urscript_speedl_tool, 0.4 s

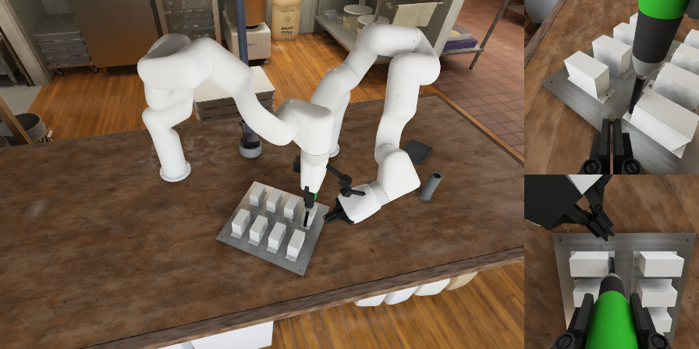R 150 673 588, 5 100 -3, -42 0 -91, 34. L 227 778 572, -84 50 -19, -22 -1 98, 2. Camera 1624, 0 71 70, 100 0 0

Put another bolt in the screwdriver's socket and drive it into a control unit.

speedl(in_tool([0.002, 0.000, -0.053, 0.00, 0.00, 0.00]), a=5) # right
rq_move(255) # right
speedl(in_tool([0.000, 0.000, 0.000, 0.00, 0.00, 0.00]), a=5) # left
rq_move(255) # left
